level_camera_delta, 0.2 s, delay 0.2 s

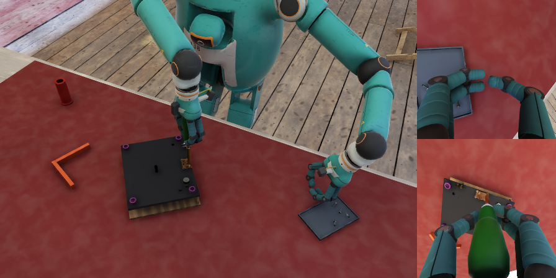R -54 729 745, -3 100 -1, 59 1 -81, 19, tips 0 -18 145, 12 19 146, -12 16 146. L 310 873 669, -44 89 9, -31 -25 92, 4, tips 0 11 129, 12 -10 130, -12 -10 130. Base. Camera 918, 0 70 71, 100 -1 0

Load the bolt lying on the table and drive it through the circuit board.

R500499500500500500485t500523489i500480492m500483493 L562514474477554466501t500500500i500500500m500500500 B500500500
